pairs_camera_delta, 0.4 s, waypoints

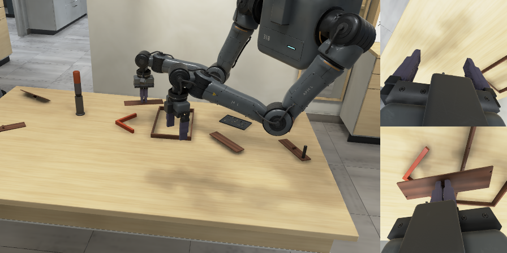R -231 -135 1815, -6 88 48, 97 -6 23, 7. L -49 11 1310, -6 88 48, -47 -45 76, 94. Base. Camera 893, 6 -88 -48

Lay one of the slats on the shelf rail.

R: position x=-1 y=-1 z=+0 rotation rx=+0.0 ry=+0.0 rz=+0.0 grip=-6 | L: position x=-1 y=+0 z=+0 rotation rx=+0.1 ry=+0.0 rz=+0.1 | base forward=-65 left=+53 turn_left=-2.8
